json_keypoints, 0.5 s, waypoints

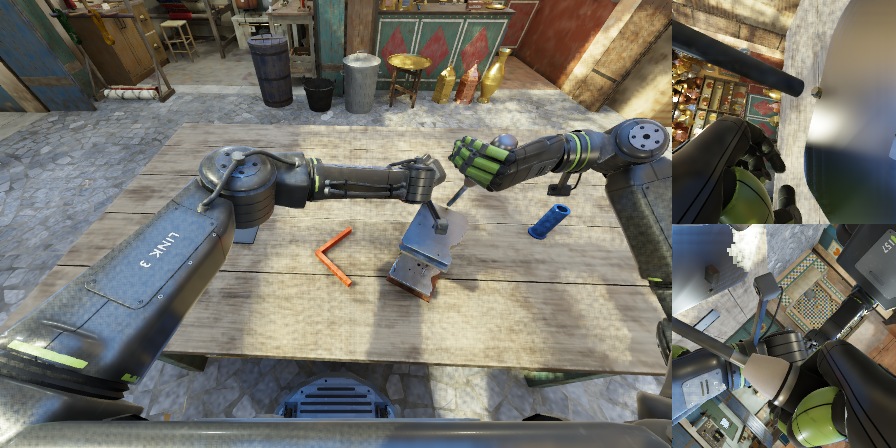R 475 -224 315, 68 74 -6, -72 64 -26, 0, tips 15 42 123, 21 49 125, 4 45 122, -12 47 122, -28 51 109. L 591 -216 144, 60 14 -79, -47 86 -21, 5, tips 18 -33 107, 18 -61 108, 7 -44 74, -10 -40 66, -21 -39 59. Base. Head 0 50. Camera 100 -4 570, 64 0 -77, 0 -100 0
{"right": {"points": [394.4, -312.4, 322.4, 482.6, -230.6, 317.7, 468.2, -217.8, 312.5], "thumb": [15.4, 42.0, 122.7], "index": [21.1, 48.5, 124.8], "middle": [4.2, 44.9, 121.7], "ring": [-12.2, 47.0, 121.6], "little": [-27.9, 50.9, 109.4]}, "left": {"points": [518.8, -231.9, 238.4, 584.8, -205.0, 141.1, 596.5, -226.4, 146.3], "thumb": [17.6, -32.7, 106.7], "index": [18.0, -61.4, 107.8], "middle": [6.6, -43.8, 74.4], "ring": [-10.0, -40.2, 66.0], "little": [-20.9, -38.7, 59.2]}, "base": [0.0, 0.0, 0.000], "head": [0.001, 0.872]}

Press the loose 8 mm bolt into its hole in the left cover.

{"right": {"points": [390.6, -311.6, 318.6, 478.8, -229.8, 313.3, 464.4, -217.0, 308.1], "thumb": [22.6, 66.0, 111.6], "index": [17.9, 21.6, 109.8], "middle": [4.7, 43.7, 120.8], "little": [-27.7, 49.8, 108.9]}, "left": {"points": [518.5, -231.9, 238.5, 584.7, -205.1, 141.3, 596.1, -226.2, 146.4], "thumb": [17.6, -33.5, 107.1], "index": [17.9, -61.3, 107.8], "middle": [6.6, -43.9, 74.6], "ring": [-10.1, -40.2, 65.3], "little": [-20.6, -38.6, 59.2]}, "base": [-0.1, -0.1, 0.000]}
